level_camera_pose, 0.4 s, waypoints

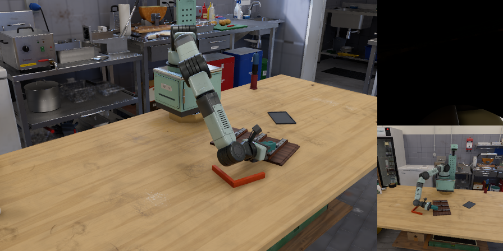R 314 600 1199, 76 17 63, -64 -1 77, 5. Camera 647, 0 40 92, 100 0 0
R579650550576517563436499577005

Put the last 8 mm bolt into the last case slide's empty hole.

R579650550576518563436499577004
